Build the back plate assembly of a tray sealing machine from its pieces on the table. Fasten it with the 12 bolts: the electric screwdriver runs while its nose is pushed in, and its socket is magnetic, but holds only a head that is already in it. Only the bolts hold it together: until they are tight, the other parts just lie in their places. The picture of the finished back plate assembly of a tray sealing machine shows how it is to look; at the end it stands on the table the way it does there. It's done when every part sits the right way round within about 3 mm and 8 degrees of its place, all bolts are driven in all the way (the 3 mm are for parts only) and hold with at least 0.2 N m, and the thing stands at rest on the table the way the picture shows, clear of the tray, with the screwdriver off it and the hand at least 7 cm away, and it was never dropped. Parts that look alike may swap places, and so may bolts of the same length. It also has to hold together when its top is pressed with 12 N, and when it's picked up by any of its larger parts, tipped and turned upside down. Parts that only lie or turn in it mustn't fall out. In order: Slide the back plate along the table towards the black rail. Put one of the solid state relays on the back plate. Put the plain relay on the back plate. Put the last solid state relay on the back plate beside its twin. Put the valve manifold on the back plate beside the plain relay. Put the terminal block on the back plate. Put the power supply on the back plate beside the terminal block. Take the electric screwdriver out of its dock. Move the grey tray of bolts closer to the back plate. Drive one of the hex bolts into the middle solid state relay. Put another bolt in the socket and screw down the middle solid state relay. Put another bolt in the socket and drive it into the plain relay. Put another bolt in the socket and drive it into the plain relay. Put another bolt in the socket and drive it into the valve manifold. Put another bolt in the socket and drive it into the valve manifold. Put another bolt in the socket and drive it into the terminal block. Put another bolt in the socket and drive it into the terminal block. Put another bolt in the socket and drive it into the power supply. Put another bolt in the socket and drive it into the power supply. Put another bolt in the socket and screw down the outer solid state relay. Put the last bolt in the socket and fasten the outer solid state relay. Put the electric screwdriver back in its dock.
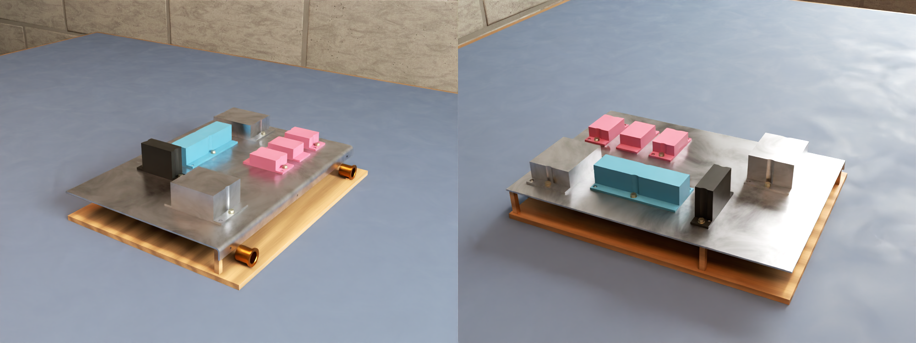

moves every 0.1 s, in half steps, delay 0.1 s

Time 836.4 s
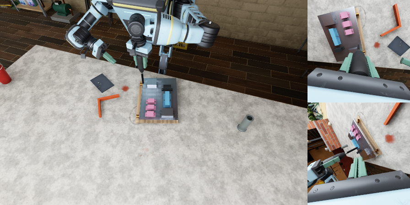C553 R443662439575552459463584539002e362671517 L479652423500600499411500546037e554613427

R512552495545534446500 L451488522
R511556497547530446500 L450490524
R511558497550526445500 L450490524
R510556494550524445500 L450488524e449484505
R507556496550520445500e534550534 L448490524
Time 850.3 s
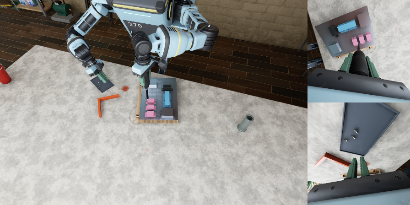C553 R418703444540589477527512595010e359672524 L488657395501600500444500417037e556617427

R446510515522486549500 L559510441
R453510512522486543500 L550520453
R463506509518490534500 L537528469
R476502506511494522500 L524532481
R486500505505496512500 L510530492
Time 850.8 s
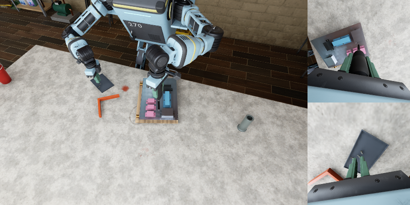C553 R405705447504600498514502599010e360664512 L502663382501600500445500417037e562620428

R495500503503498505500 L505522497
L502512499
R500500500
hold
L499496502
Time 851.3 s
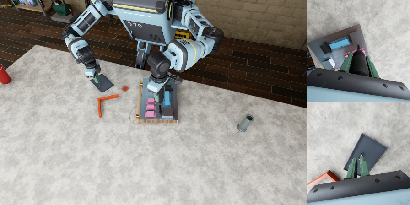C553 R404705447500600500512500599010e361663510 L503667382501600500444500417037e563622428

hold
hold
hold
hold
hold
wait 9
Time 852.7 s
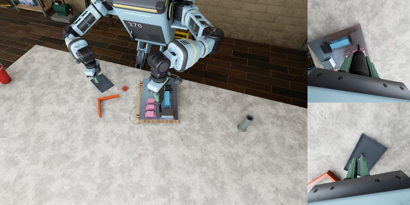C553 R404705447500600500512500599010e361663511 L503667382501600500444500417037e563622428

hold
hold
hold
hold
hold
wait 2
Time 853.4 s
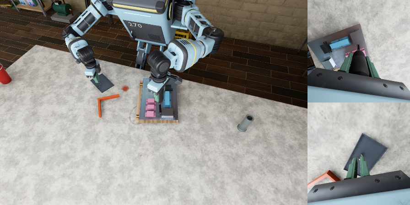C553 R404705447500600500512500599010e361663511 L503667382501600500444500417037e563622428

hold
hold
hold
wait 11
L500500500
L504504499
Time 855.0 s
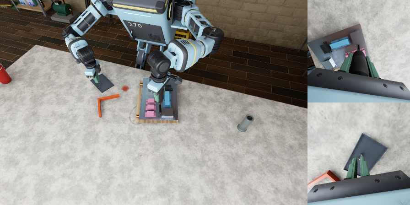C553 R404705447500600500512500599010e361663511 L503667382501600500444500417037e563622428

L506506500
L504506501
L499504502
L499502502
hold
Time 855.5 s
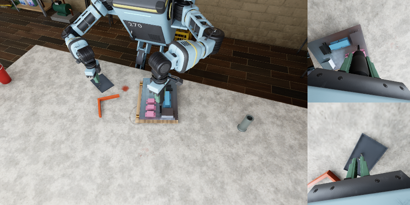C553 R404705447500600500512500599010e361663511 L504669382501600499445500417037e564623428

L498500501
L496500501
L496500499
L501500496
L503500497
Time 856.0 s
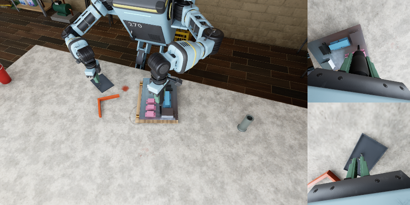C553 R404705447500600500512500599010e361663510 L503670381502600500444501417037e564623428

L504500499
L505500503
L502500507
L498502506
L495502503
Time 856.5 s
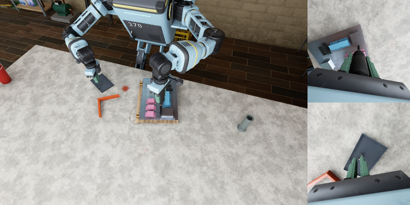C553 R404705447500600500512500599010e361663511 L504670382500600499444499417037e565624428

L494500498
L495500495
L500500494
L503500497
L504500501
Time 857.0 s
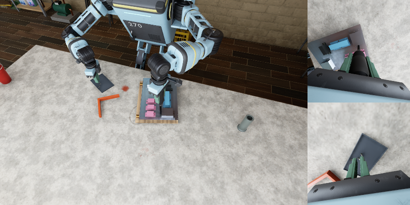C553 R404705447500600500512500599010e361663511 L503670381501600500445501417037e563623428

L503500503
L501500502
L499500502
hold
hold
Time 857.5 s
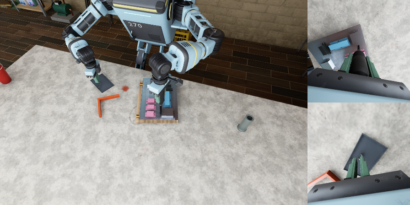C553 R404705447500600500512500599010e361663511 L504670382501600499445500417037e564624428

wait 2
Le492544498
L500500500
hold
L500500500
hold
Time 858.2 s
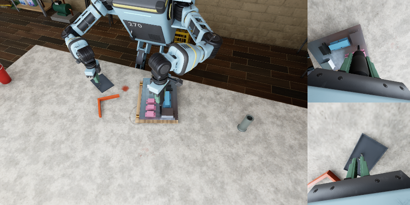C553 R404705447500600500512500599010e361663511 L504670381501600499445500417037e563629428

hold
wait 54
R502502501500498500504
R504506501500490500500 L500506500
R508510500500480500500 L500510500
R515516500500468500500 L500512500
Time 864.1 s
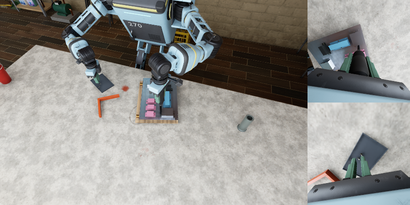C553 R404706448500600500507500600014e361663511 L504670381501600499445500417037e563629428

R516520500500462500500e502500492
R515520500500468500500 L500510500
R511516499500478500500
R506514500500488500500
R502512501
